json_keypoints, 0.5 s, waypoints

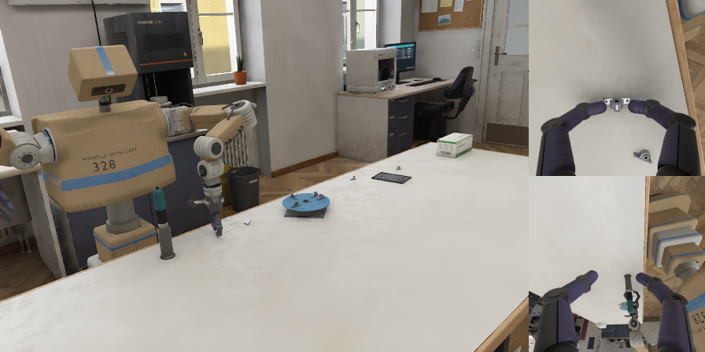R 350 -399 276, 10 43 -90, -97 25 1, 56, tips 0 -36 146, 0 36 146. L 360 185 9, -1 -1 -100, -92 39 0, 28, tips 0 23 130, 0 -21 130. Base. Camera 1517 -545 643, -73 61 -31, 65 75 -7
{"right": {"points": [338.1, -449.9, 383.4, 386.7, -408.3, 275.0, 313.2, -389.0, 276.1], "thumb": [0.0, -36.5, 146.4], "index": [0.0, 36.2, 146.0]}, "left": {"points": [360.8, 186.6, 128.6, 337.8, 194.6, 8.7, 382.0, 176.0, 8.5], "thumb": [0.0, 23.1, 129.5], "index": [0.0, -21.4, 130.3]}, "base": [0.0, 0.0, 0.000]}

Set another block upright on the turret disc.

{"right": {"points": [338.2, -450.1, 383.3, 386.9, -408.8, 274.8, 313.1, -389.3, 275.9], "thumb": [0.0, -36.4, 146.4], "index": [0.0, 36.5, 146.1]}, "left": {"points": [361.3, 186.7, 121.1, 338.7, 194.7, 1.1, 382.7, 176.0, 1.1], "thumb": [0.0, 21.1, 130.5], "index": [0.0, -21.6, 130.4]}, "base": [-0.1, -0.4, 0.000]}
